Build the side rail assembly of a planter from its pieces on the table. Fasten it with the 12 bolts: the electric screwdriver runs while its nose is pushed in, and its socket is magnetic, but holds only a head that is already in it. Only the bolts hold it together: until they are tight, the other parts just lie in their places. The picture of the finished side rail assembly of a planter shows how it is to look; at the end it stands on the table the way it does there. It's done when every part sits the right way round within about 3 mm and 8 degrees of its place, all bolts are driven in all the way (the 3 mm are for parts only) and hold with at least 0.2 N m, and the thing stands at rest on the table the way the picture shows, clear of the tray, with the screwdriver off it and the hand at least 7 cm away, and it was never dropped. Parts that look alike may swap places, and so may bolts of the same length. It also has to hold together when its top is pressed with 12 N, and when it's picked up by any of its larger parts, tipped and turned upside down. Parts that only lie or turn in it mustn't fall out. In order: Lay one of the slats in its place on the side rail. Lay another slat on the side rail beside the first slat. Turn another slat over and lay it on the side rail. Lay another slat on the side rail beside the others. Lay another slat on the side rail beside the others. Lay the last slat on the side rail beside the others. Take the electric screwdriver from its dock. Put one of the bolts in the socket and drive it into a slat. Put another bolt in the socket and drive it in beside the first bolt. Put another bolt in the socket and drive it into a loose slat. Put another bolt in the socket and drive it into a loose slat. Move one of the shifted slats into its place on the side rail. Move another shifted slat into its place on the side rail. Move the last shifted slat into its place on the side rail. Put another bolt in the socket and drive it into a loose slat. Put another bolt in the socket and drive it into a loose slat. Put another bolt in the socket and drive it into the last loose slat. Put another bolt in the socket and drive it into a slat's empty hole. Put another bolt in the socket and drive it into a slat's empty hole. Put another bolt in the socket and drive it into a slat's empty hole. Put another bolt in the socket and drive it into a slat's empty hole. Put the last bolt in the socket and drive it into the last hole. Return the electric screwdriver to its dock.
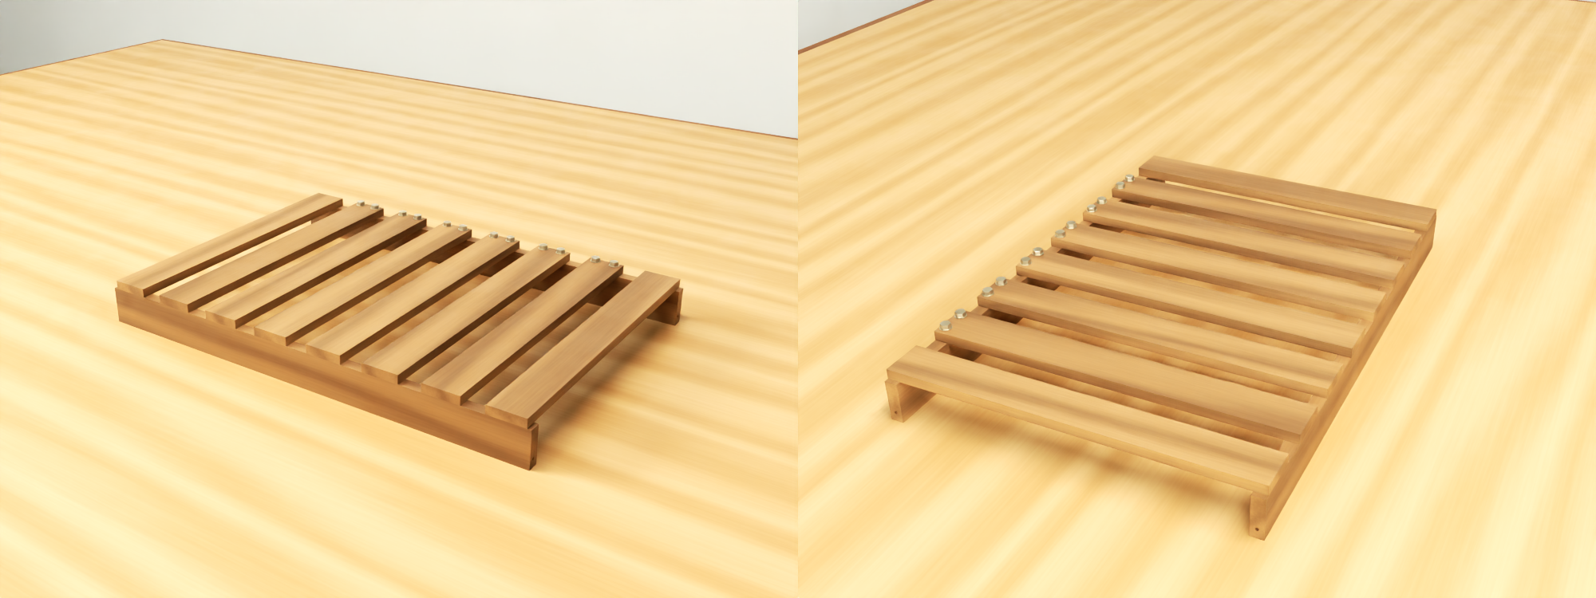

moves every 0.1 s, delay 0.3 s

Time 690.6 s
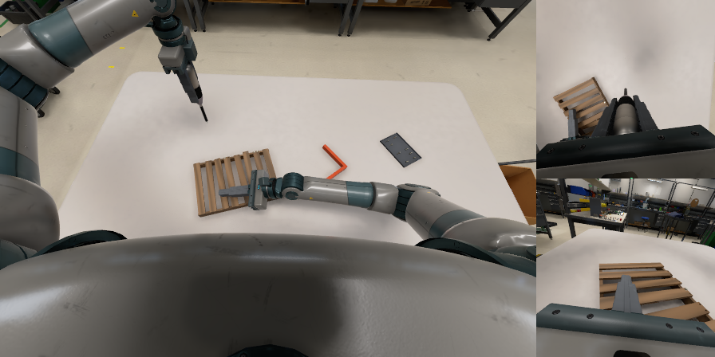C566 R452666307407536506506500600000e597630285 L437618375499600500506500600036e372562321

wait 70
R500499499 L501499495
R500498499 L502501491
R500495499 L504505481
R500491499 L506509471
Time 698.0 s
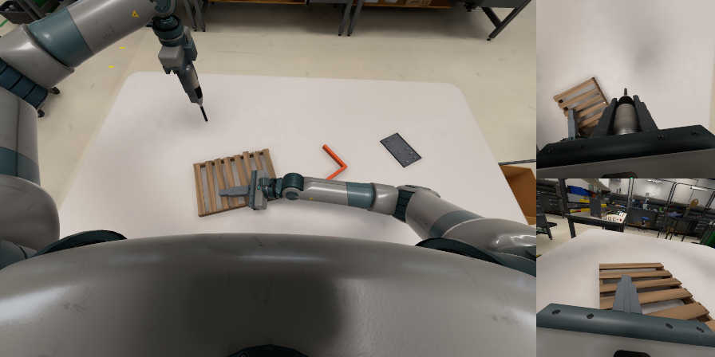C566 R452666307407536506506500600000e597630284 L437618375499600500506500600036e372562321

R498488502 L507512462
R496487505 L508513457
R491490512 L508515455
R486493519 L508515457
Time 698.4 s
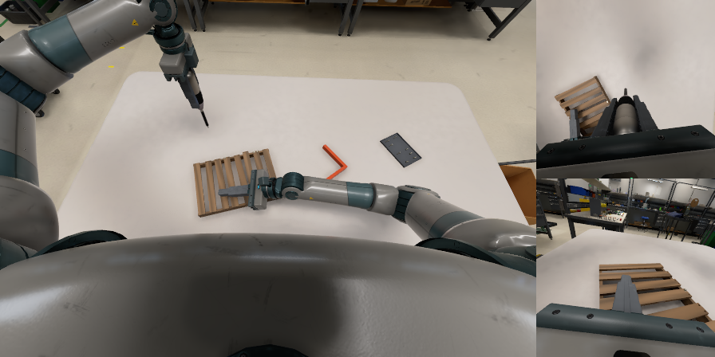C566 R452665307407536506506500600000e597630284 L438621369499600501506499600036e371563320

R483496525 L508517457
R481497526 L509518457
R481499528 L508519462
R479499528 L506518472
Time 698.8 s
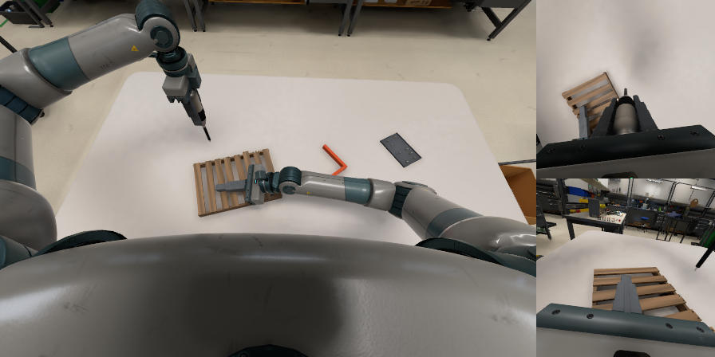C566 R448662312407536506506500600000e593629289 L441627354499600501506499600036e366568315

R479499528 L504514484
R479499526 L503510492
R484499523e480483527
R488498517
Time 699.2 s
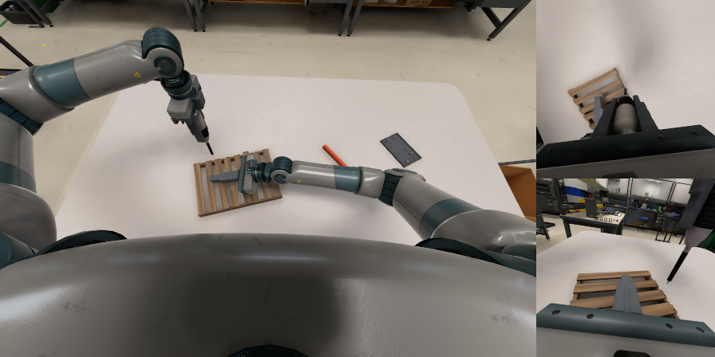C566 R442662321407536506506500600000e586626298 L443633345499600501506499600036e365572312

R494498510
hold
L501498499
hold
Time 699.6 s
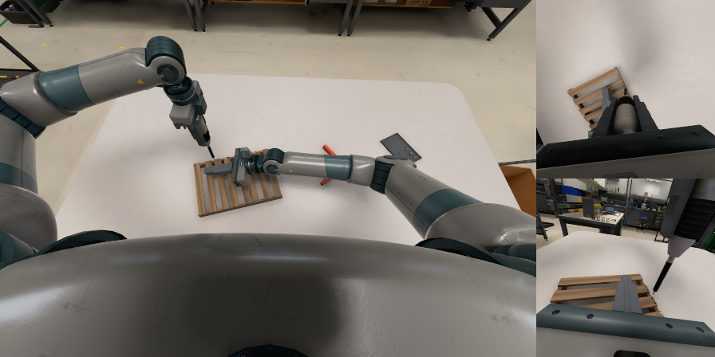C566 R437662327407536506506500600000e582622303 L443635344500600500506500600036e365573312

hold
hold
hold
hold
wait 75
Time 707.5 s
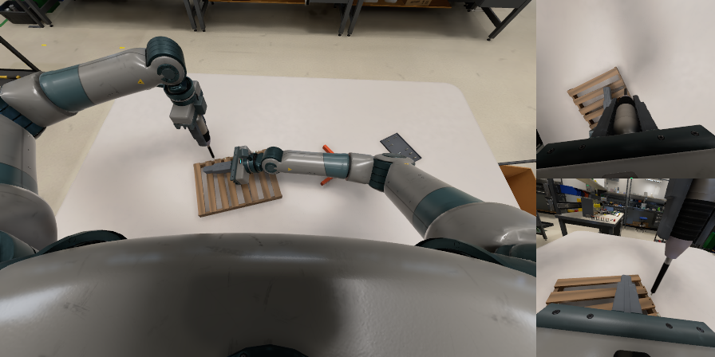C566 R437662328407536506506500600000e581621305 L443635344500600500506500600036e365573312

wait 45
L502497498
L504498498
L505500498
L505502498
L503503499
L502503499
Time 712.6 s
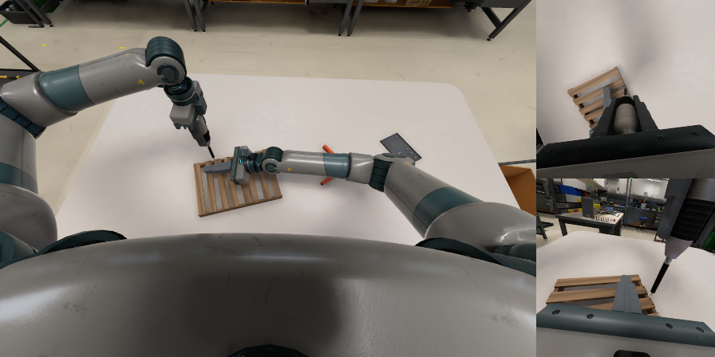C566 R437662328407536506506500600000e581621305 L443635344500600500506500600036e365573312

L501503499
L501502498
L501502499
L501501499
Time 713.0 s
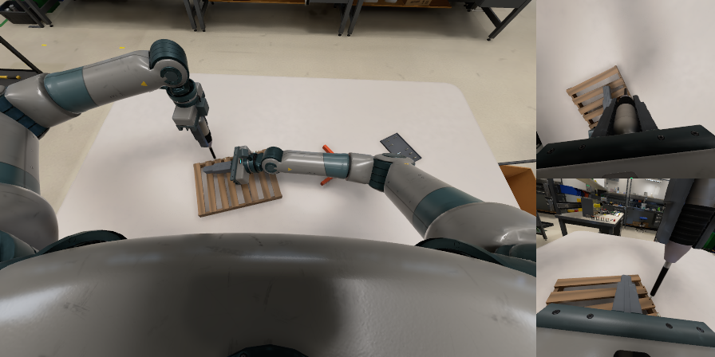C566 R437662328407536506506500600000e581621305 L444636344500600500506500600036e366574312

L500500499
L499499498
hold
L498498498
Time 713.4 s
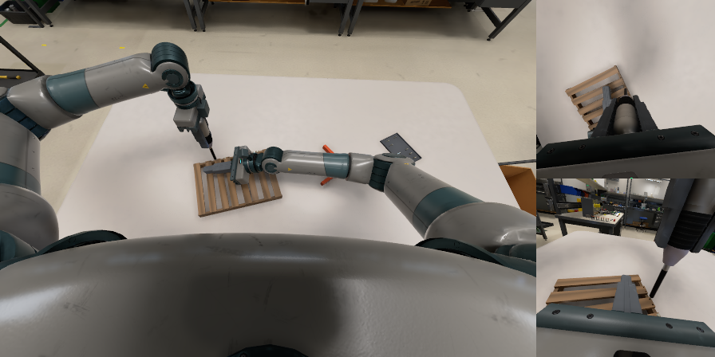C566 R437662328407536506506500600000e581621305 L444638344500600500506500600036e366575312

hold
L498498498
hold
L498497498
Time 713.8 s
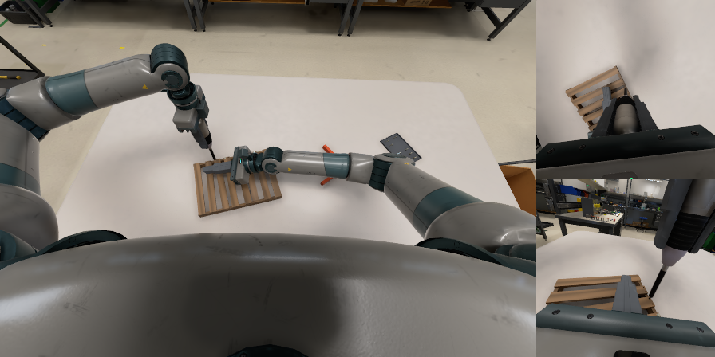C566 R437662328407536506506500600000e581621305 L444638343500600500506500600036e365575311

hold
hold
hold
hold
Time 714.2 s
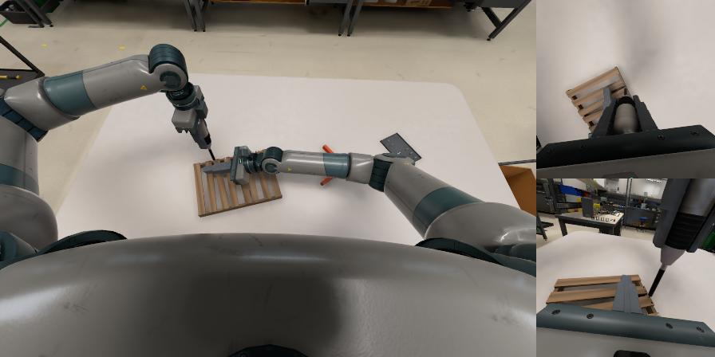C566 R437662328407536506506500600000e581621305 L443638343500600500506500600036e365575311

L501496499
L501494499
L501491499
L500490499
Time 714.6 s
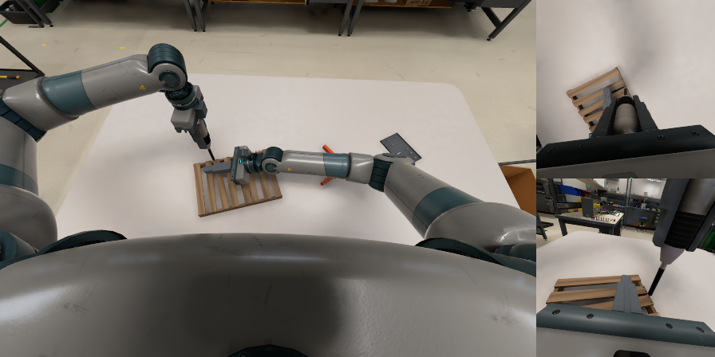C566 R437662328407536506506500600000e581621305 L443638343500600500506500600036e364574311

L499490498
L496492498
L493494497
L490496497
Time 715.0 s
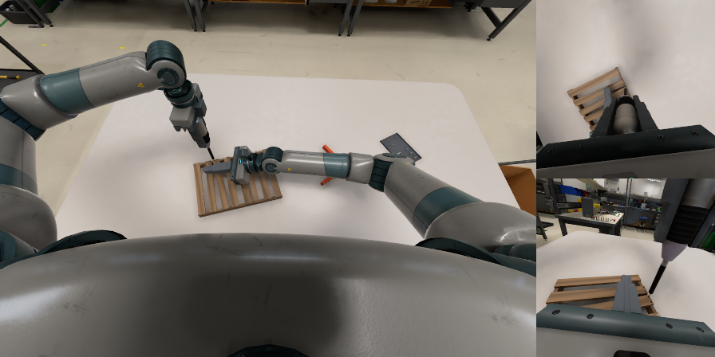C566 R437662328407536506506500600000e581621305 L442636343500600500506500600036e364573311

L488497496
L486498496
L486498495
L487498496
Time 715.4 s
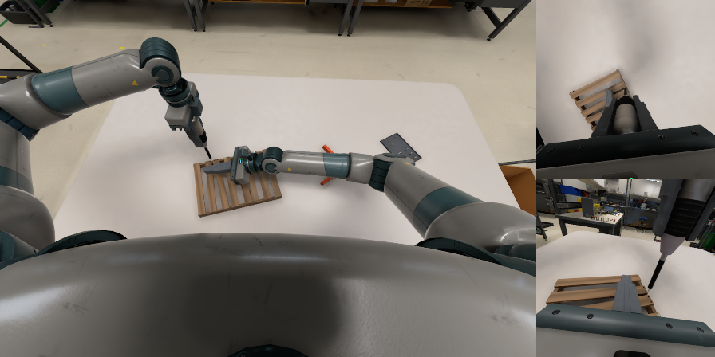C566 R437662328407536506506500600000e581621305 L440635343500600500506500600036e363573310

L490497496
L493497497
L496497498
L498498498
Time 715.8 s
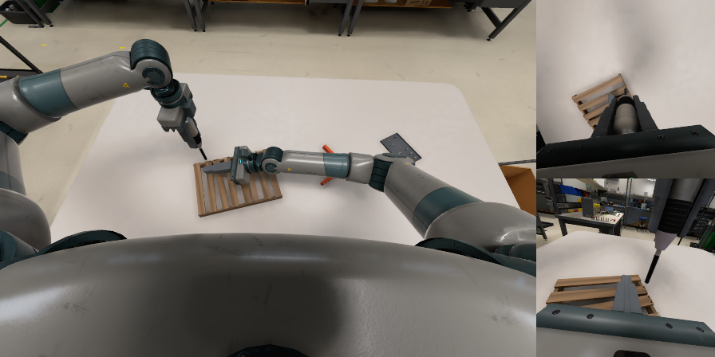C566 R437662328407536506506500600000e581621305 L435635342500600500506500600036e358572306

hold
L500498499
hold
hold
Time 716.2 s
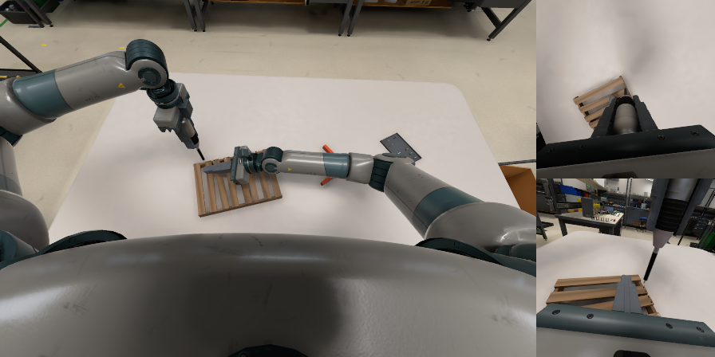C566 R437662328407536506506500600000e581621305 L434635341500600500506500600036e357571305

hold
Le507528496
hold
hold
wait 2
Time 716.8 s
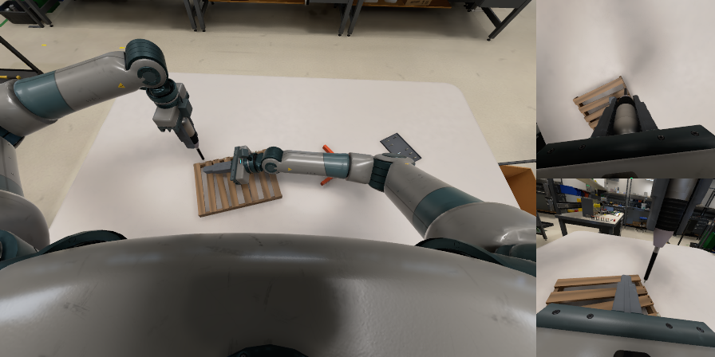C566 R437662328407536506506500600000e581621305 L434635341500600500506500600036e358576304

hold
hold
hold
hold
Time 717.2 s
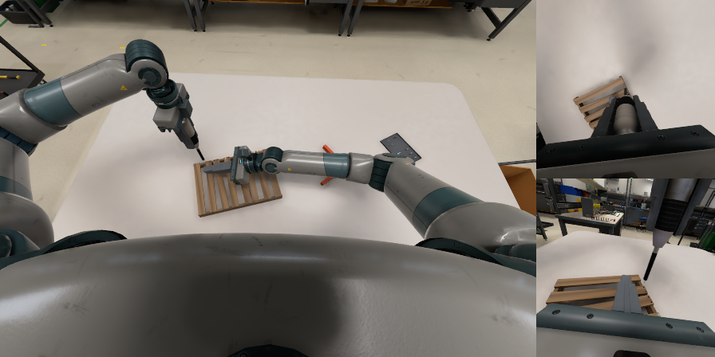C566 R437662328407536506506500600000e581621305 L434635341500600500506500600036e359578303

hold
hold
hold
hold
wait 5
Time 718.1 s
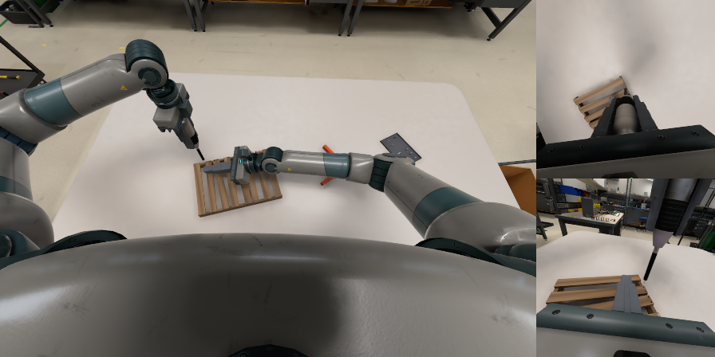C566 R437662328407536506506500600000e581621305 L434635341500600500506500600036e359578303

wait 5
L502498499
L504497499
L506499499
L507501500
